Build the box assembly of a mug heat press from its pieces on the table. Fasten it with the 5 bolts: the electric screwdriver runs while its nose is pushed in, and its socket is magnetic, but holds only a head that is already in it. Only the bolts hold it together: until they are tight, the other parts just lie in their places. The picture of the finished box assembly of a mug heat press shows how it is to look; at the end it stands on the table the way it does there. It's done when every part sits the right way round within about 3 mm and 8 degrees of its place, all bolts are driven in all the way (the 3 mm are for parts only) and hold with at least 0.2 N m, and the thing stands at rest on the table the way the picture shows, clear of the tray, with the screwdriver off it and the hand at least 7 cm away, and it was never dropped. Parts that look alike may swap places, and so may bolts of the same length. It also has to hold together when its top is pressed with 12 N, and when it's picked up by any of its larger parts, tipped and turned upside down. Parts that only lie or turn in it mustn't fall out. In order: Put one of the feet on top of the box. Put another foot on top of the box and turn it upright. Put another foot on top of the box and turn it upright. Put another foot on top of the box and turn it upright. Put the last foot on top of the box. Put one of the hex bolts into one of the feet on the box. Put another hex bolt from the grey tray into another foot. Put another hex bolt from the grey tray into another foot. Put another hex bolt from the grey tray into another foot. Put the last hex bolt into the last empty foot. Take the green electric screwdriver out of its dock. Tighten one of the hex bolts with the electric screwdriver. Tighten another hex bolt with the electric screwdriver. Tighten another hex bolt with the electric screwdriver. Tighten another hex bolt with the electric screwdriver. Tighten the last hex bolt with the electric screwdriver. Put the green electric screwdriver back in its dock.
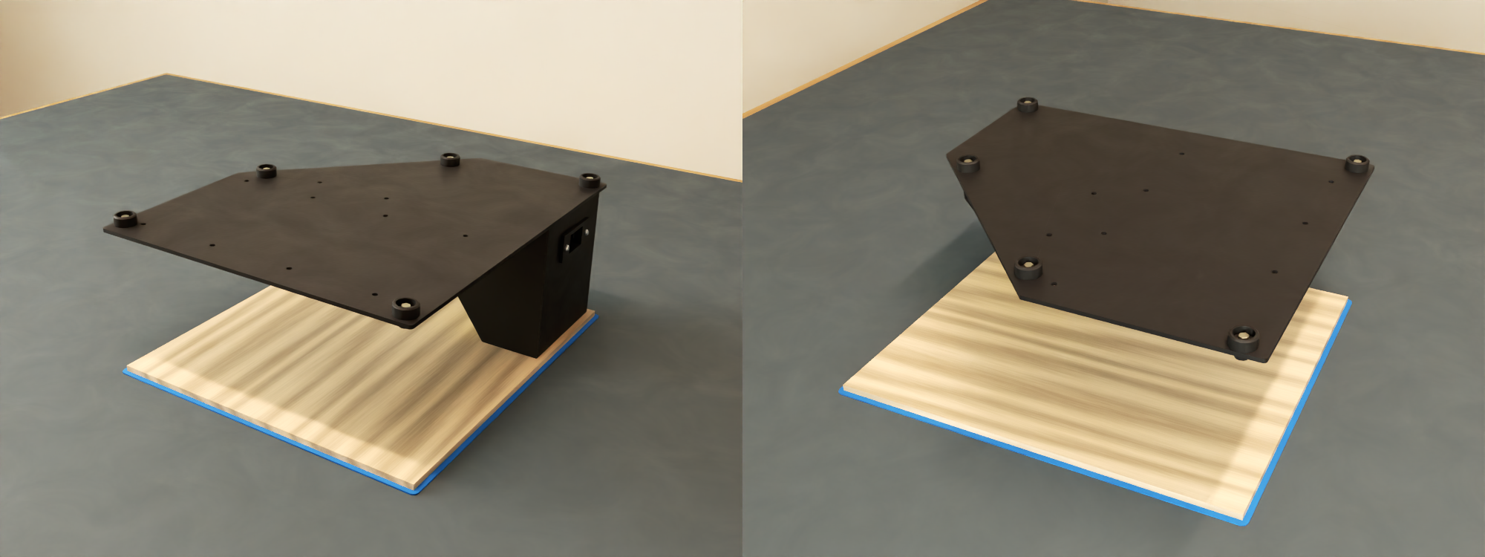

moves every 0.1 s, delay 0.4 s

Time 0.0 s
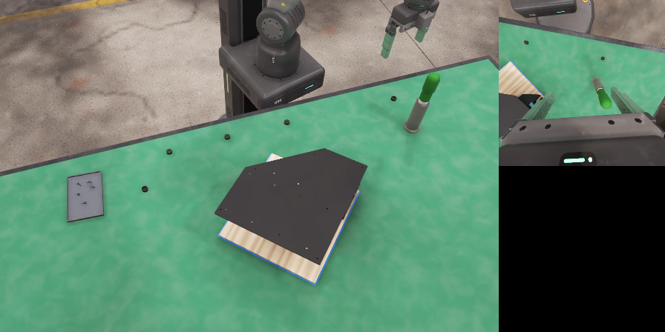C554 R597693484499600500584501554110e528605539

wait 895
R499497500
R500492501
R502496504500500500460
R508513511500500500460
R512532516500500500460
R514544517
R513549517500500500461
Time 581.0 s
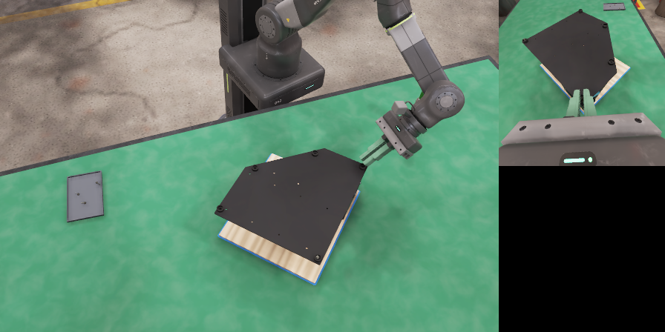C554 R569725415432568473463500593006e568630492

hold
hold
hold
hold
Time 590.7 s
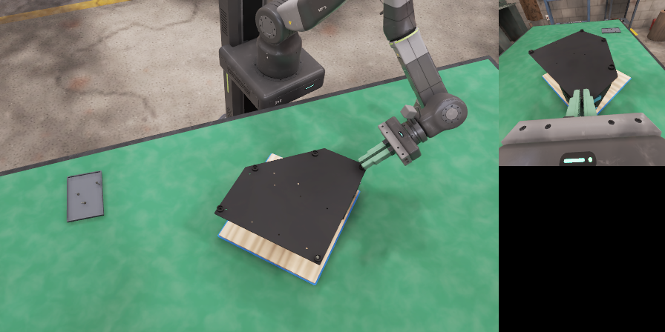C554 R569727415417546467463499593006e576638487

R499501501
R499502501
hold
hold
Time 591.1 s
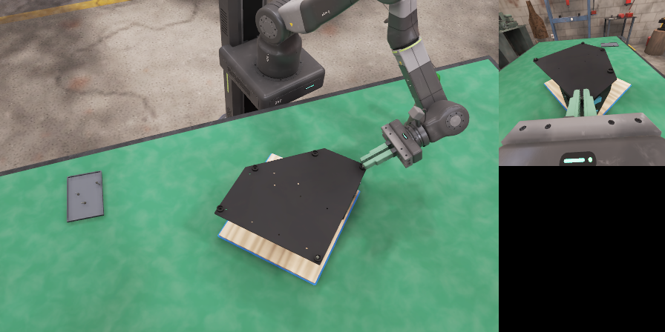C554 R569727415413535465463500593006e580642486

hold
hold
hold
hold
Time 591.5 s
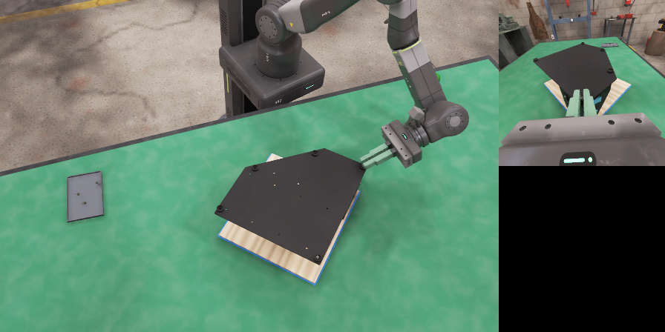C554 R569728416413535465463500593006e580642486

hold
hold
hold
hold
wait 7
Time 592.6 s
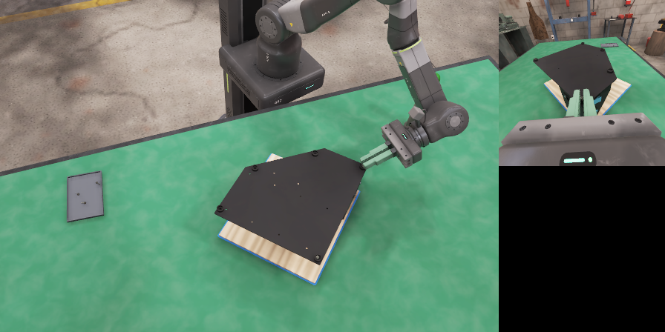C554 R569728416413535465463500593006e580642486

hold
hold
hold
hold
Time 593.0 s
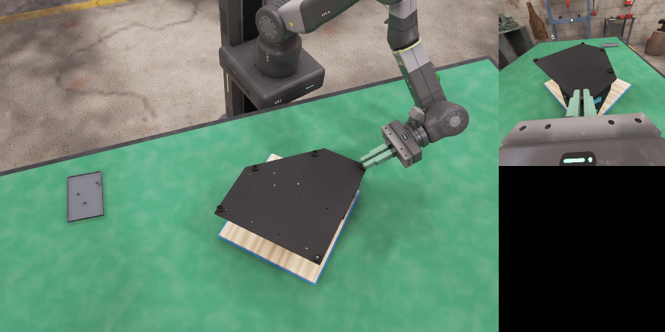C554 R569728416413535465463500593006e580642486

hold
hold
hold
R499501500
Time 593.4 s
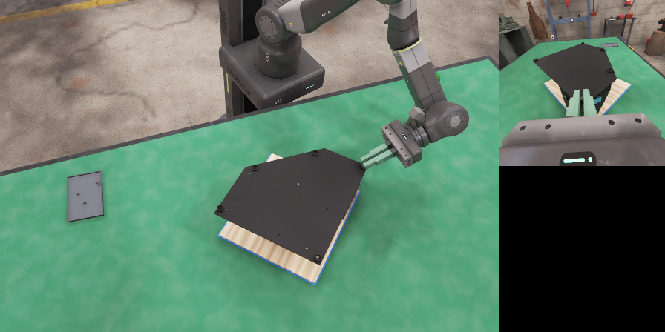C554 R569728416413535465463500593006e580642486

hold
R499500500500500500514
R499500500500500500504
hold
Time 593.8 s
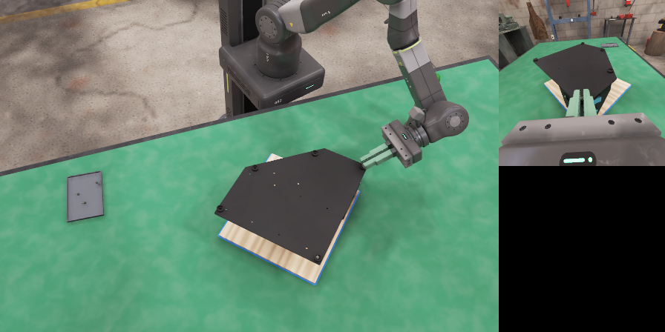C554 R569728416413535465463500593006e580642486

hold
hold
hold
hold
hold
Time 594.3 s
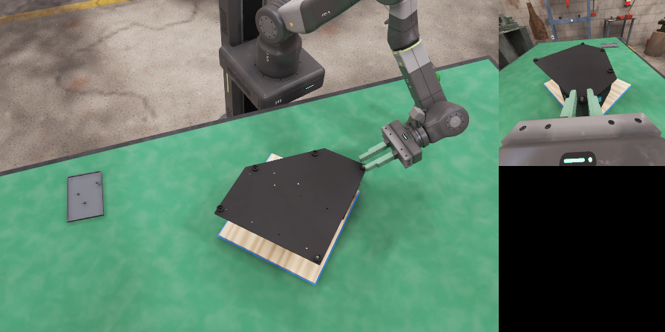C554 R569728415413534465463500593010e580643486

hold
hold
hold
hold
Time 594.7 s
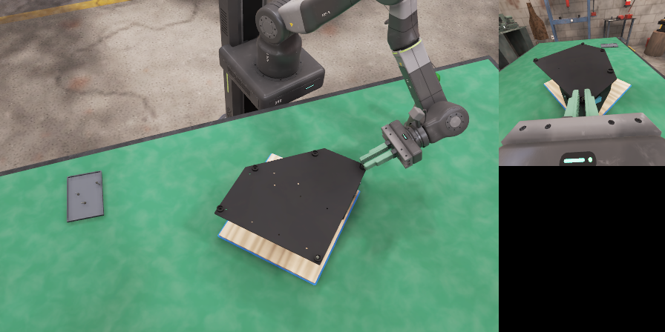C554 R569728415413535465463500593010e580643486

hold
hold
hold
hold
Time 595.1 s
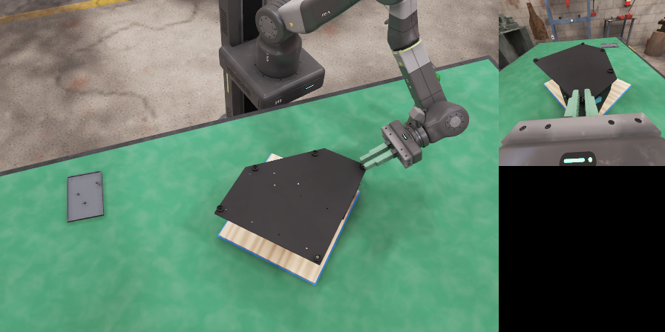C554 R569728415413535465463500593010e580643486

hold
hold
hold
hold
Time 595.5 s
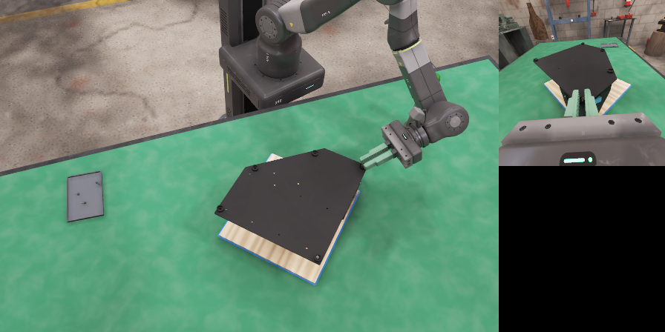C554 R569728415413535465463500593010e580643486

hold
hold
hold
hold
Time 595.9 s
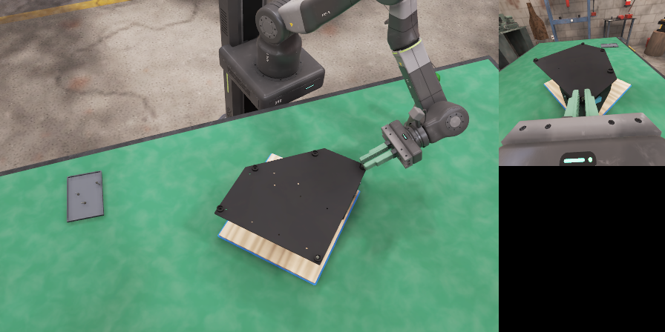C554 R569728415413535465463500593010e580643486

hold
hold
hold
hold
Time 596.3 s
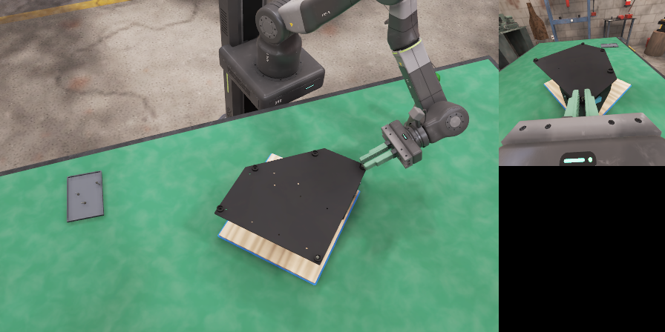C554 R569728415413535465463500593010e580643486

hold
hold
hold
hold
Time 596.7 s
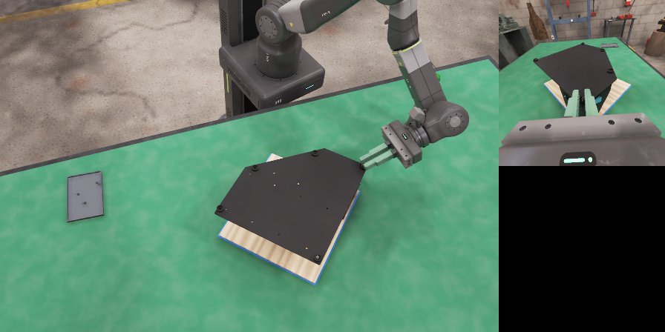C554 R569728415413535465463500593010e580643486

hold
hold
hold
hold
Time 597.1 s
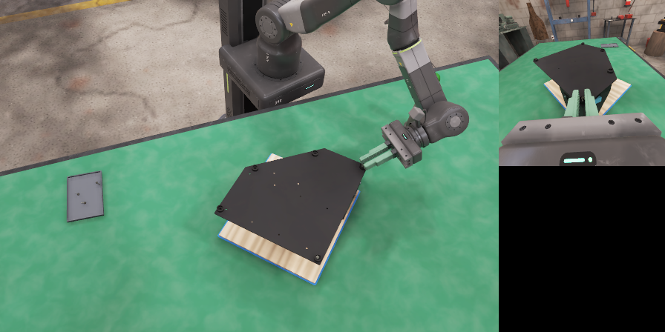C554 R569728415413535465463500593010e580643486

hold
hold
hold
hold
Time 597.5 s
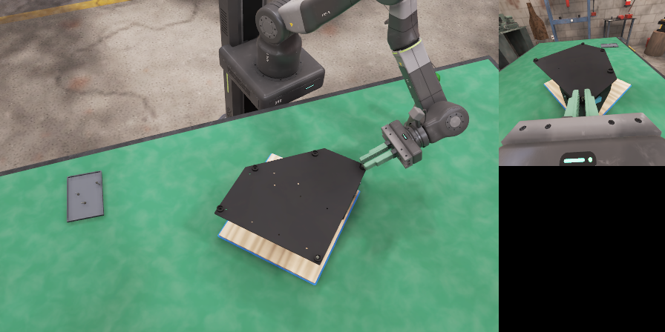C554 R569728415413535465463500593010e580643486

hold
hold
hold
hold
hold
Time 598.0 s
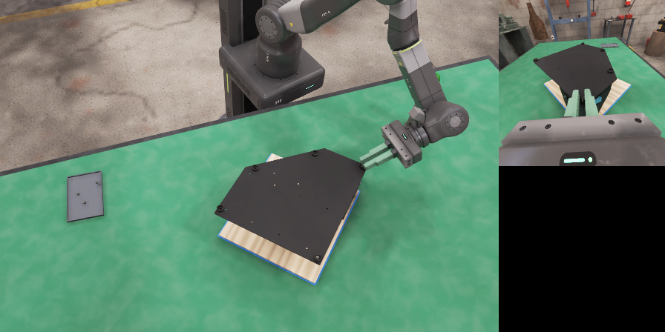C554 R569728415413535465463500593010e580643486

hold
hold
hold
hold
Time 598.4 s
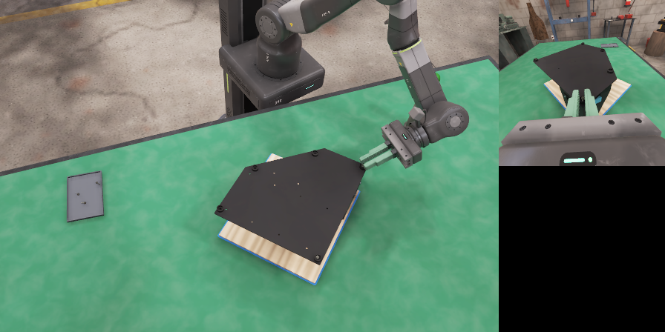C554 R569728415413535465463500593010e580643486

hold
hold
hold
hold
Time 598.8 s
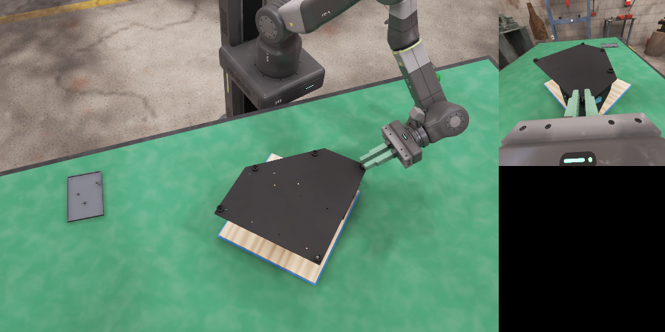C554 R569728415413535465463500593010e580643486

hold
hold
hold
hold
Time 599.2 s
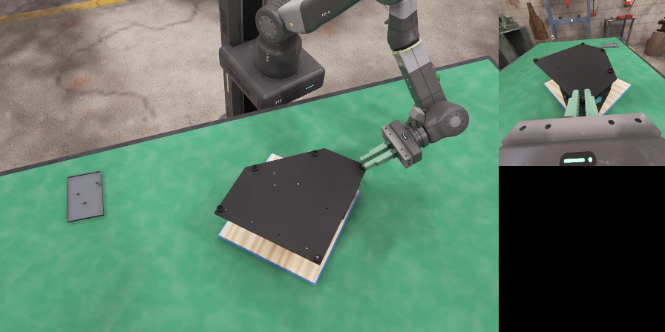C554 R569728415413535465463500593010e580643486

hold
hold
hold
hold
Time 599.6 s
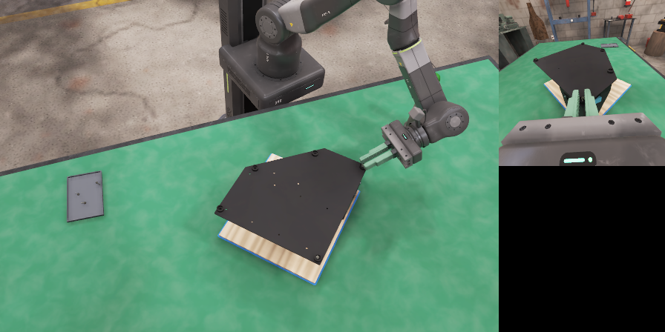C554 R569728415413535465463500593010e580643486

hold
hold
hold
hold
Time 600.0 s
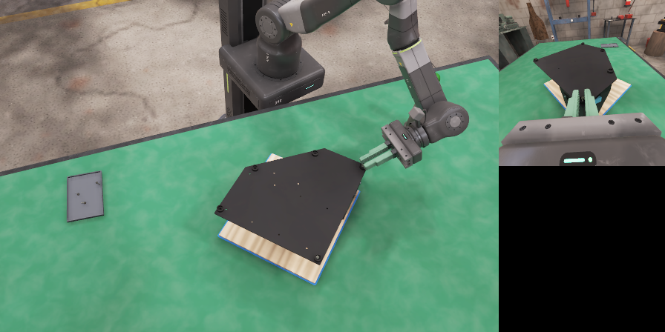C554 R569728415413535465463500593010e580643486

hold
hold
hold
hold
hold
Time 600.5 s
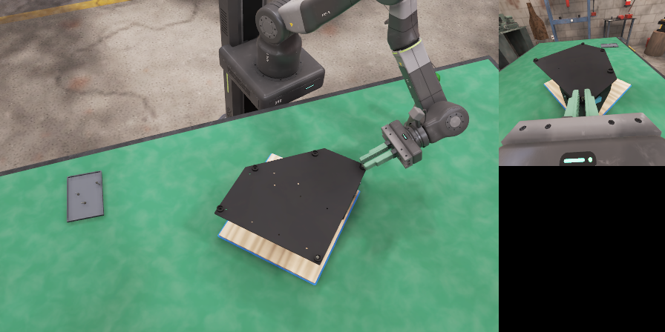C554 R569728415413535465463500593010e580643486

hold
hold
hold
hold
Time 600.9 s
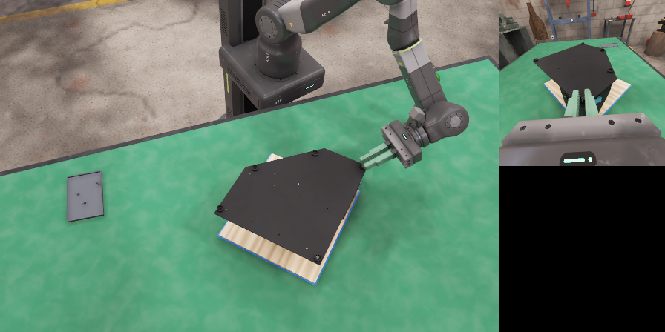C554 R569728415413535465463500593010e580643486

hold
hold
hold
hold
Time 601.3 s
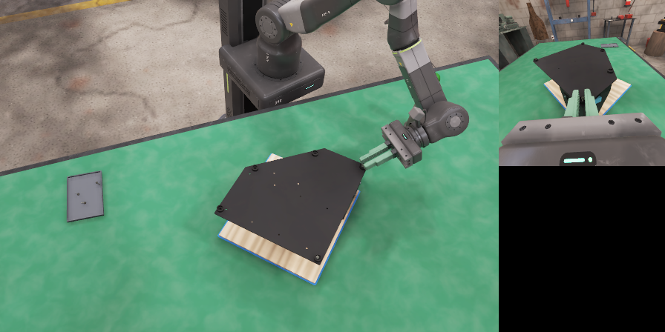C554 R569728415413535465463500593010e580643486

hold
hold
hold
hold
hold
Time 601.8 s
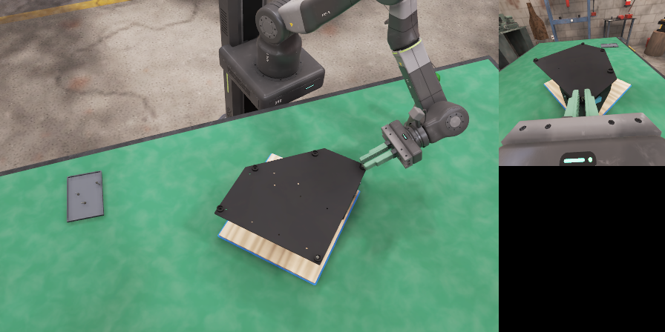C554 R569728415413535465463500593010e580643486

hold
hold
hold
hold
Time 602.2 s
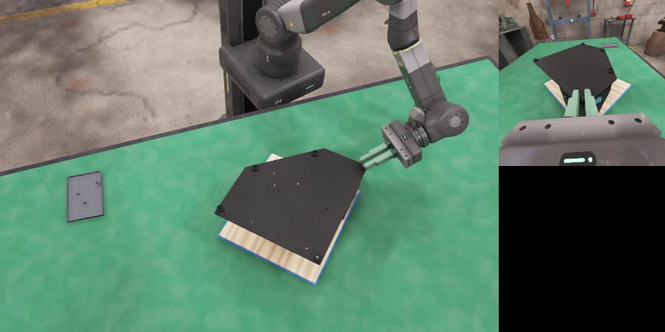C554 R569728415413535465463500593010e580643486

hold
hold
hold
hold
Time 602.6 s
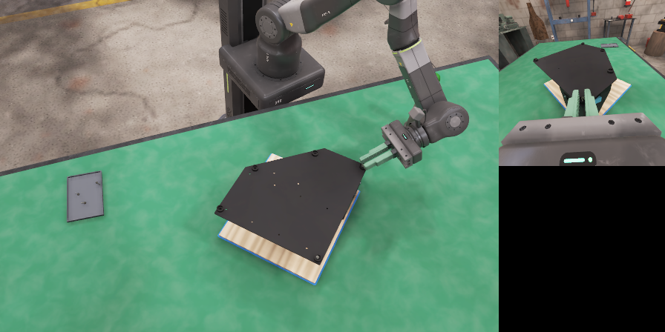C554 R569728415413535465463500593010e580643486

hold
hold
hold
hold
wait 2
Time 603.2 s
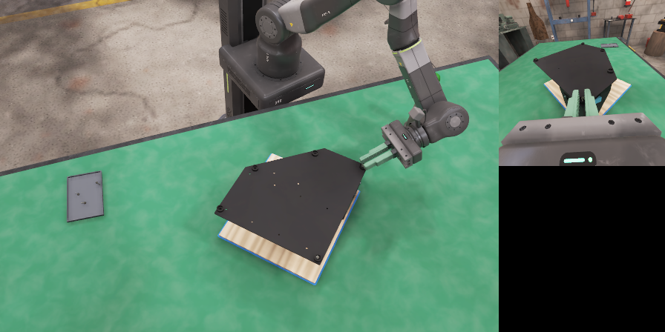C554 R569728415413535465463500593010e580643486

hold
hold
hold
hold
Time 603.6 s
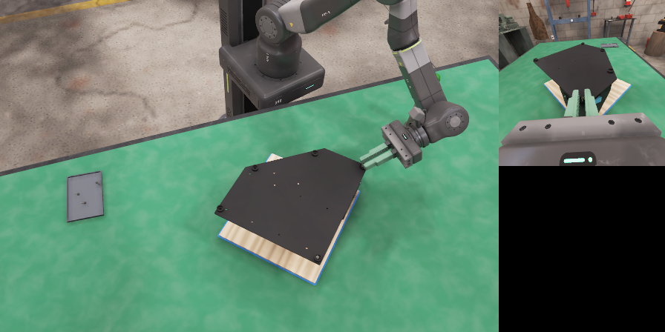C554 R569728415413535465463500593010e580643486

hold
hold
hold
hold
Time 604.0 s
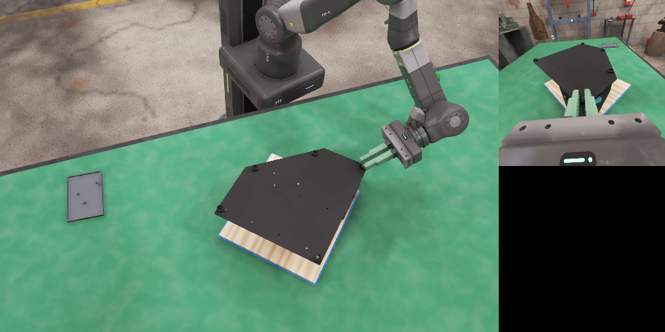C554 R569728415413535465463500593010e580643486

hold
hold
hold
hold
